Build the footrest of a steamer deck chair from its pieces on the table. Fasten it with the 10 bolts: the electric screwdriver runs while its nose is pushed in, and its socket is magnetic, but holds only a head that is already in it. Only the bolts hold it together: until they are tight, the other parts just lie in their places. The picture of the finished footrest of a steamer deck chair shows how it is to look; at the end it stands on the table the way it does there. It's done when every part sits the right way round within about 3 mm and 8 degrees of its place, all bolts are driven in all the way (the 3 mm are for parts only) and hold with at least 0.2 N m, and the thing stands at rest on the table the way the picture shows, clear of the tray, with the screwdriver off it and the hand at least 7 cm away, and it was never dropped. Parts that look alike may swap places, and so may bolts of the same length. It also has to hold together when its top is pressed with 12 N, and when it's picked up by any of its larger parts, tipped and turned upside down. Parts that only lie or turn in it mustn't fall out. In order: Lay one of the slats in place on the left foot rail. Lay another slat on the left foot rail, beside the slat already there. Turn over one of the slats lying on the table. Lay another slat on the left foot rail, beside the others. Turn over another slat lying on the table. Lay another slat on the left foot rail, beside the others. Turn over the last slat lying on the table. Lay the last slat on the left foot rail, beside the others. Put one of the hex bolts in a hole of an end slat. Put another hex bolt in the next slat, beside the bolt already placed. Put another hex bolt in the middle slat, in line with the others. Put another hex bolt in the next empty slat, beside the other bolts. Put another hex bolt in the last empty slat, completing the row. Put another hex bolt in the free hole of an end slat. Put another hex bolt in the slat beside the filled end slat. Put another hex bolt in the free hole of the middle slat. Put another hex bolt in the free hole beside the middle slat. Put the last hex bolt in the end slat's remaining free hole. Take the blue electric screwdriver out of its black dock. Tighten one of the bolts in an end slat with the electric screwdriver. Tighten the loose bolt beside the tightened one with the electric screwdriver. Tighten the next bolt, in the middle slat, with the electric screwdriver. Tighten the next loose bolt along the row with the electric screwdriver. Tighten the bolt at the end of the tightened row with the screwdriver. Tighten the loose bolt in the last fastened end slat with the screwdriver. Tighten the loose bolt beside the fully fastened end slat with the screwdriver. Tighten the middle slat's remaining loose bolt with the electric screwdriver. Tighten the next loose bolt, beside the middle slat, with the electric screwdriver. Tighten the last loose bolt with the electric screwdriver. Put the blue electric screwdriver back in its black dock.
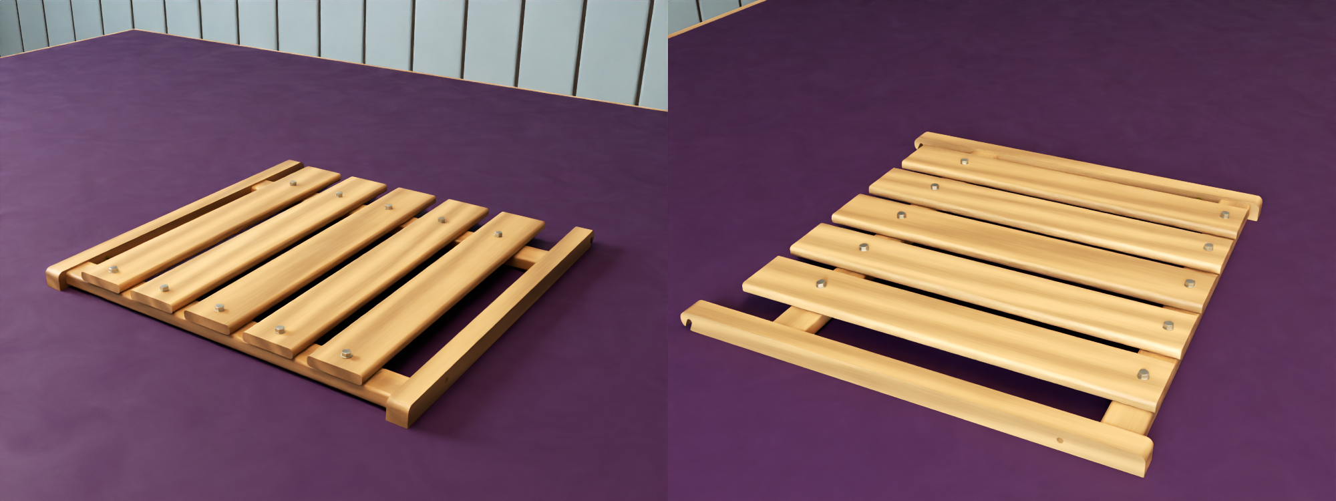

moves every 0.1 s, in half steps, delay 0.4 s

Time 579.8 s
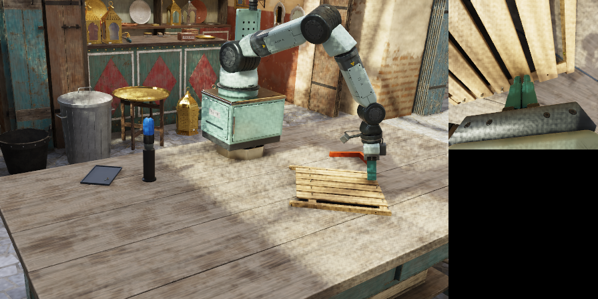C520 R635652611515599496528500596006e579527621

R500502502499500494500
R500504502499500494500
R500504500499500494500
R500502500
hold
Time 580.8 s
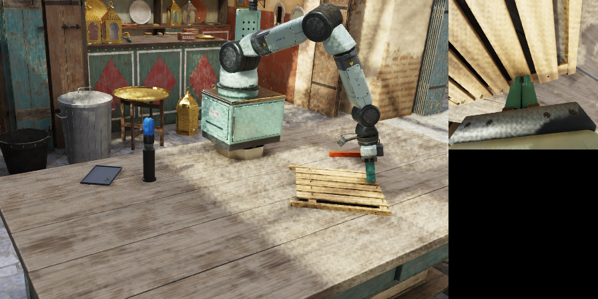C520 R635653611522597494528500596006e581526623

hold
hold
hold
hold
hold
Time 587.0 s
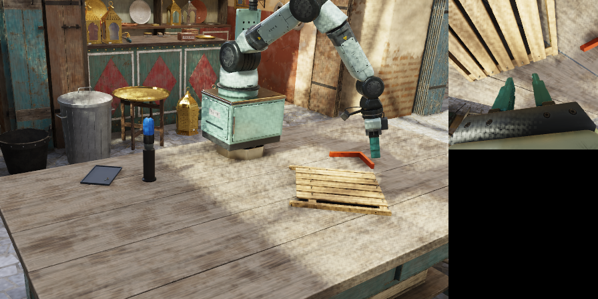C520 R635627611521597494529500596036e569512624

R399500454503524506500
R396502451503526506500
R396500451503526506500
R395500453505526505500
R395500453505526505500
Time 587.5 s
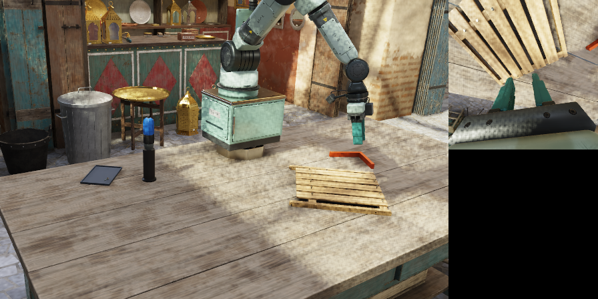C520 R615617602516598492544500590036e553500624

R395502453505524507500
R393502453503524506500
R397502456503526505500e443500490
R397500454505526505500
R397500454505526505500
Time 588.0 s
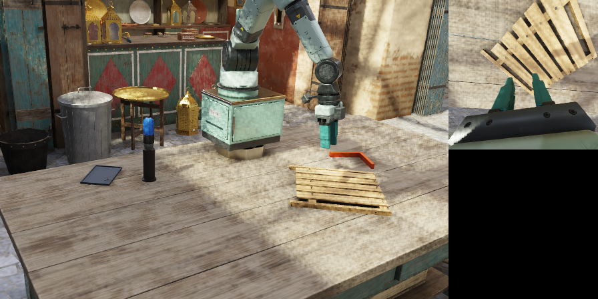C520 R587617589510599493564500577036e539496623

R399500454505524505500
R399500456505524505500
R395500455505526505500
R398498464505526505500
R393498471505526505500
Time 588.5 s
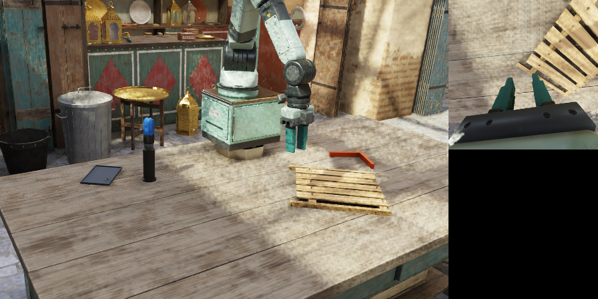C520 R560617578504600495580500560036e524496620

R390500481506528503500e443508502
R388500491506528503500
R387500503508526503500
R389498511508526503500
R392500524506526501500
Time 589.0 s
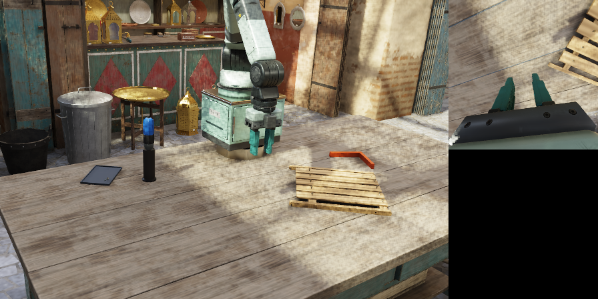C520 R532617568500600500592500540036e511498619

R391500531506526501500
R396500536508526501500
R398500537508526501500
R398500539506524501500
R396500540506524501500
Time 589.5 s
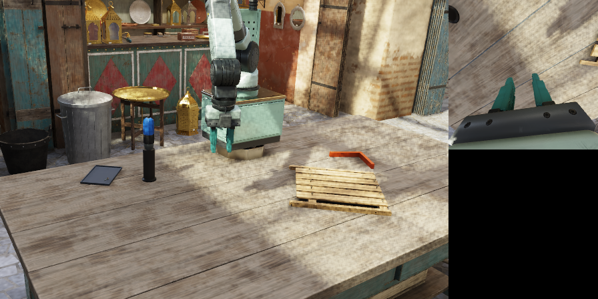C520 R503617571499600506599500516036e498498622

R393500542506526501500e450506525
R393500542508526501500
R394498540508526499500
R396498540506524499500
R396500540506524499500
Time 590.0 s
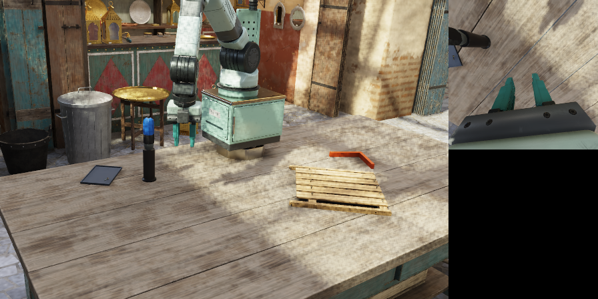C520 R476616581501599513600500493036e486498628

R396500540506526499500
R396500538506526499500
R394502540506526499500e445534519
R398502537506524497500
R400510537506524497500
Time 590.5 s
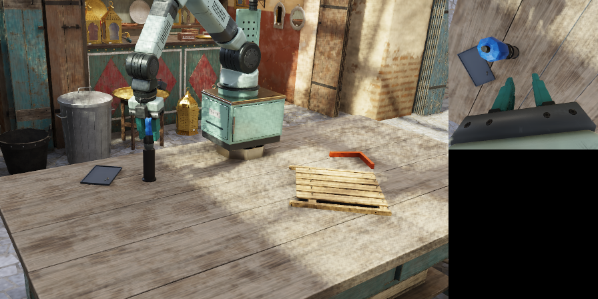C520 R448616592506598518596500471036e473502633

R415536531504520499500
R434568525504516499500
R464594515
R487604506
R500600502500500502500
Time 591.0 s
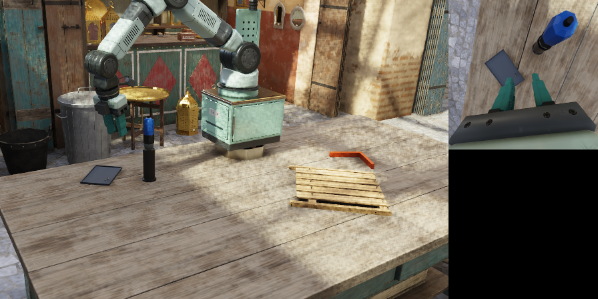C520 R422618602513597521586500450036e460511638

R500586500
R500568498
R502550498
R500530498
R500520500
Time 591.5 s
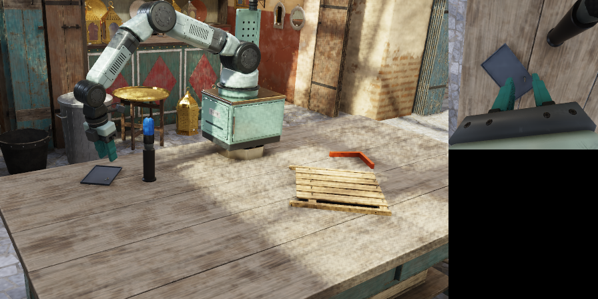C520 R415642605515596522584500445036e451529634

R500512500
hold
R500504500
hold
hold
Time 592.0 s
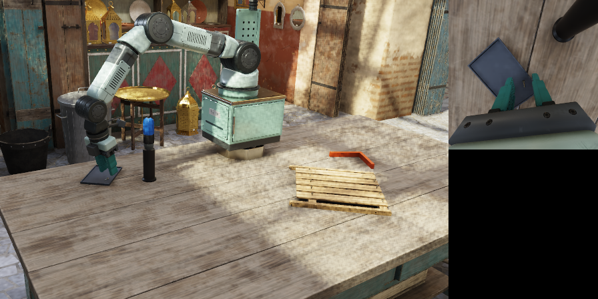C520 R415652605514597522584500445036e449538632

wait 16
R500500500500502500472
R498504500
R496508499
R496510499
R496510497
R498510498
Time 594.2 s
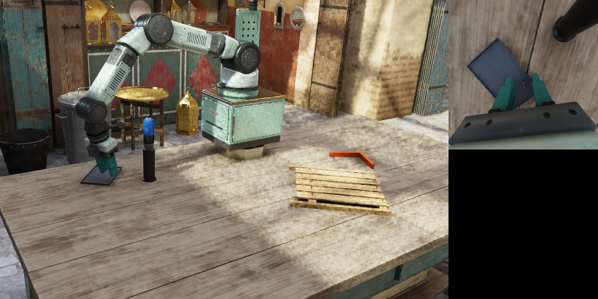C520 R415653605514597522583500445036e449538631

R498510498
R498510498
R498508498
R498506498
R498506498
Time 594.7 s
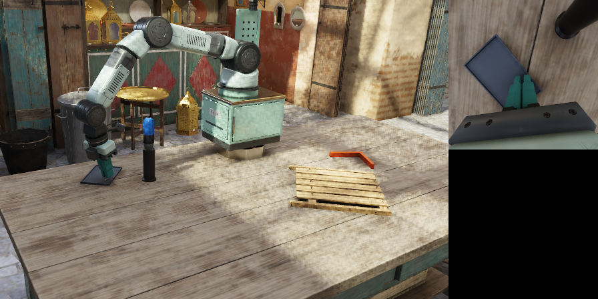C520 R414655604514597522583500444006e448541631

R498506500
R500506500
R500500500
hold
hold
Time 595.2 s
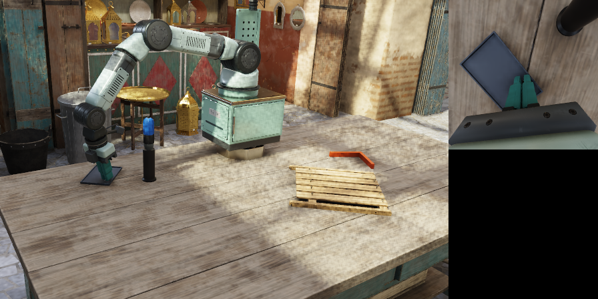C520 R414657604514597522583500444007e448543630

hold
hold
hold
hold
R500500500500500500495
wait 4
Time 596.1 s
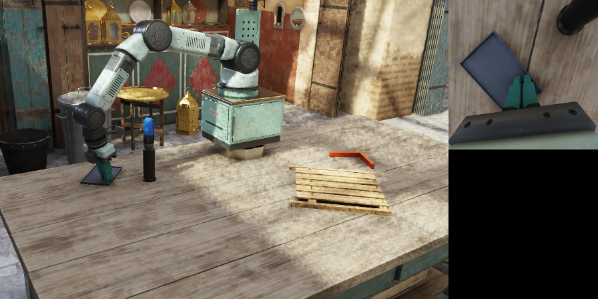C520 R414657604514597522583500444007e448543630

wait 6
R500498500
R500488502500494500500
R500480502500486500500
R498482502500474500500
R497488504500464500500
R499496504500452500500
R497498504500446500500
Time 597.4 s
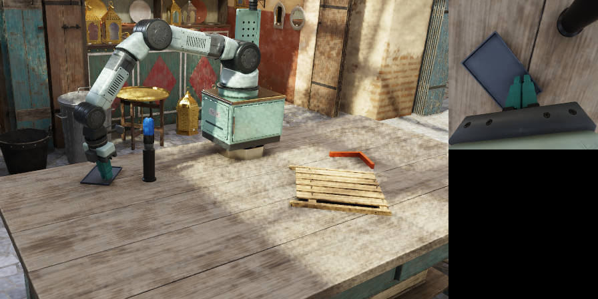C520 R414656604514597522585500447006e448542630

R497500504500444500500
R495500503500444500500
R497502504500450500500
R498502502500458500500
R498504500500468500500
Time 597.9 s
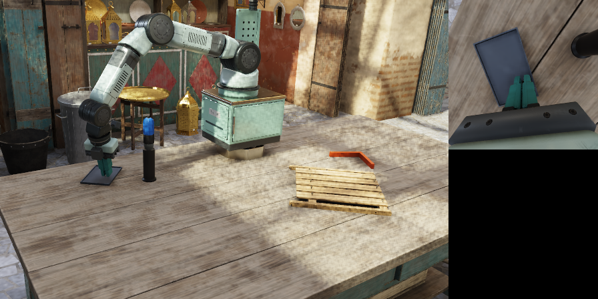C520 R413654605504597526599500483006e449538630

R498508500500478500500
R498512500500486500500
R500514502
R500510500500498500500
R500506500500498500514
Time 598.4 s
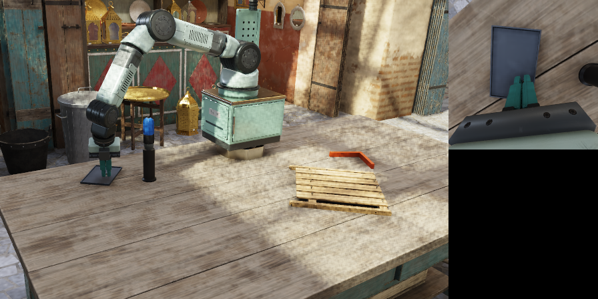C520 R412654605495597526598500521006e450536630

R500504500500500500507
hold
hold
hold
hold
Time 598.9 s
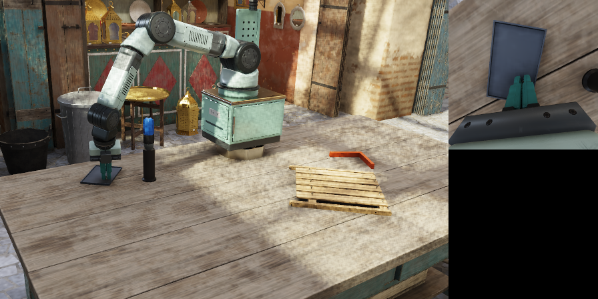C520 R412657605493597525596500527008e450537629

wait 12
R500492500
R500476500500504500500
R502468502502514502500
R501470504502526502500
R503484506504538501523
R501492506506548499500
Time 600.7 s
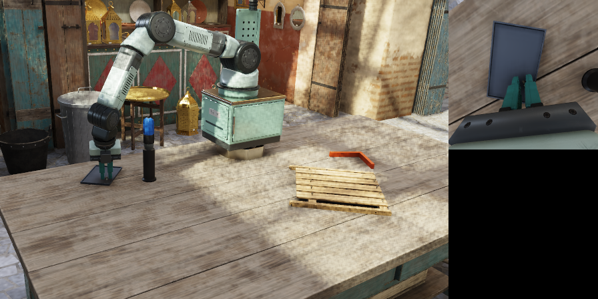C520 R412656605494597525597500526013e450537630

R503500505506554499500e490522503
R503502506506554499500
R501502508506556499500
R503502505506556497500
R503502505506554497500
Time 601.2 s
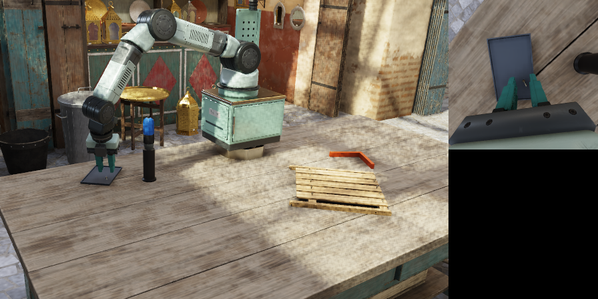C520 R413651607501596529600500495034e451535629

R504500503505554497500
R504500503505556497500
R502500502505556497500
R504502503505554495500
R504502503505554493500
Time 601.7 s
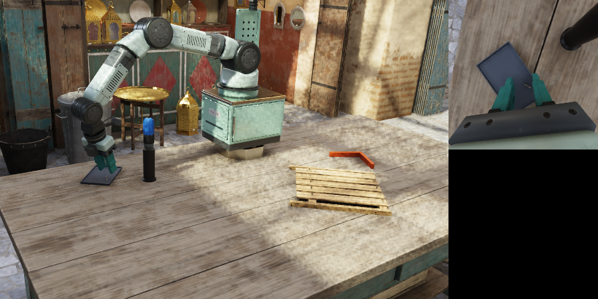C520 R413651608518594530585500447036e448541630

R504500503505556493500
R502500500503554490500
R504500499502552488500
R502500500502554486500
R502500498502552484500
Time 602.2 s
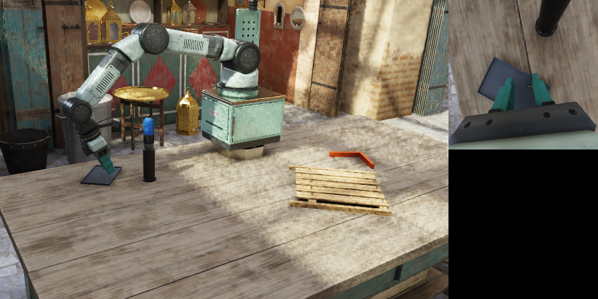C520 R414651608535591520549501413036e445546633

R502500498500552482500
R503498496498552482500
R501498496498552482500
R500498498496552481500e479506550
R500498498493552481500
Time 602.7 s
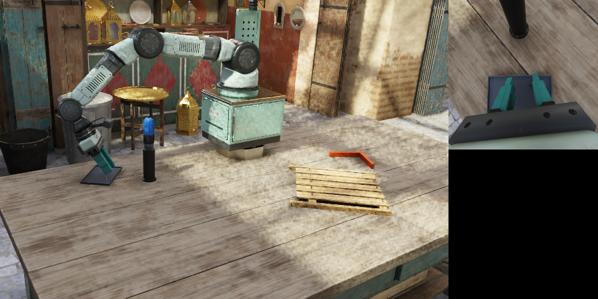C520 R415651608552586501502500400036e440550640

R499498496490552483500
R497498494490550485500
R495496495488550484500
R495496495486552484500
R494498497486552486500
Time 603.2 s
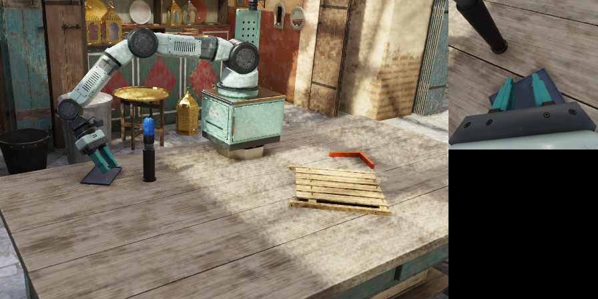C520 R415651607559575471456500410036e435552651

R493498495484550488500
R490496497483548490500
R492498499485542492500
R492498499489536494500
R496500499490526497500
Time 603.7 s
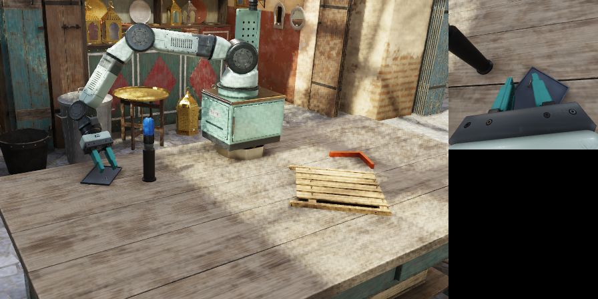C520 R414650606547563438420500440036e432550665

R496500499492520497500
R498502500494512499500
R498504500496508499500
hold
R500504500
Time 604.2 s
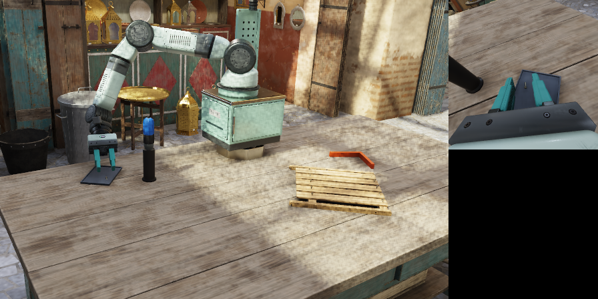C520 R412650606527552419405500469036e430550680

hold
hold
hold
hold
hold
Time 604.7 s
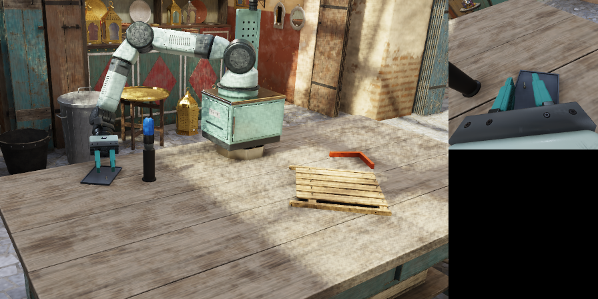C520 R412651605523550416403500474036e430552684

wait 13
R500500500500502500475
R500504498500506500500
R503508496502510500500
R503510494502510500500
R503508494500506500500
R501508494
R501510494
R503510494
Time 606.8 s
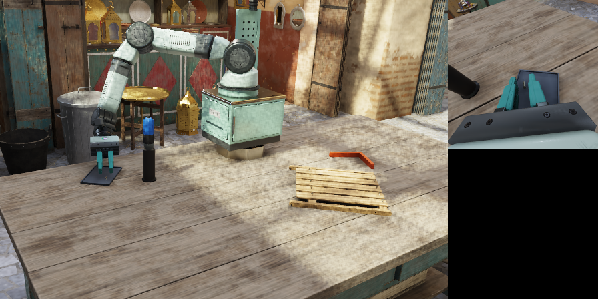C520 R412652605519550416403500478017e430552685

R503510496
R501508496
R500506498
R500504498
R500504500
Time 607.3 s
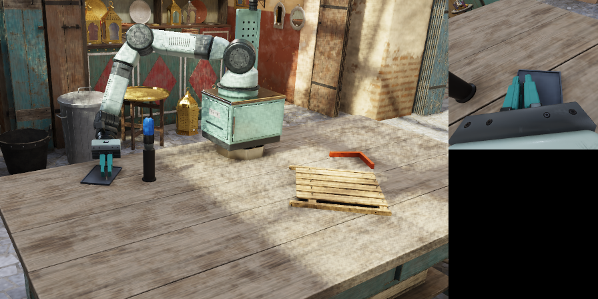C520 R413654604517550415402500480011e430554685

R500506500
R500500500
hold
hold
hold
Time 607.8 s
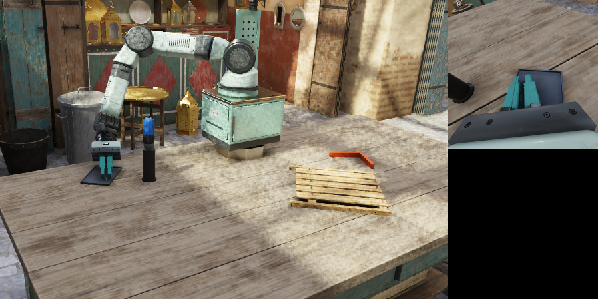C520 R413655603517550415402500480011e430556684

hold
hold
hold
R500500500500500500489
hold
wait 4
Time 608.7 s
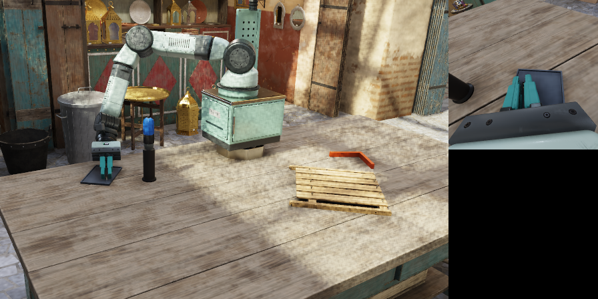C520 R413655603517550415402500480010e430556684

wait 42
R500498500
R500486500
R500468502
R500446502
R502428500
R502408498
R500396498
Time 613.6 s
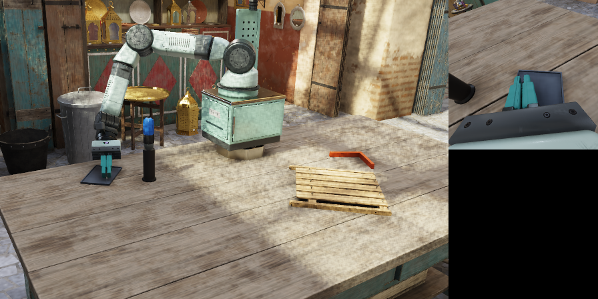C520 R413653603517550415402500480006e430555684

R500390500
R500388500
R500390498e540416505
R500390498
R512392498502494500500
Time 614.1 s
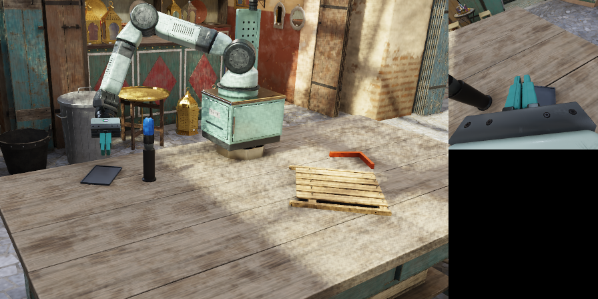C520 R413631603517550415402500481006e433537685

R531402494504486501500
R565432495508472503500
R596466495512460504500
R616490492513452506500
R618502492515452506500
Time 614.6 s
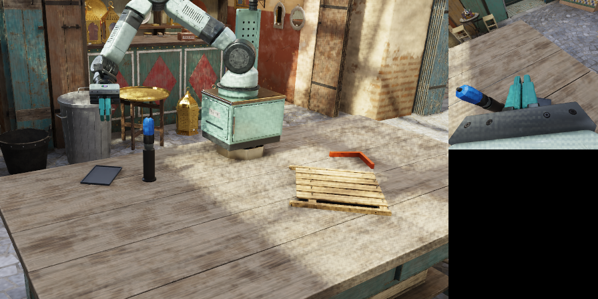C520 R415603602519551416402500478006e445513685

R616504490515452508500e530474460
R618504490513450510500
R616504492513450512500
R616506494513450512500
R614504493510450514500
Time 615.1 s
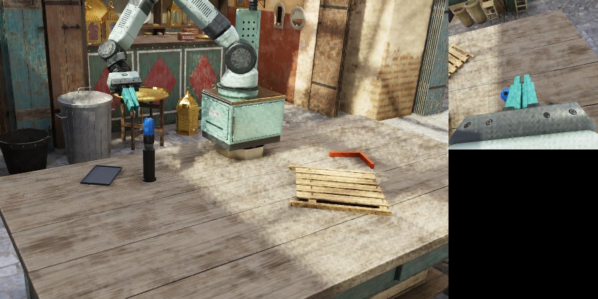C520 R441596601544561434417500445006e455500676

R610504493508452513500
R612502491508452513500
R612502491506450515500e544482458
R608502493504452517500
R606502490504452517500
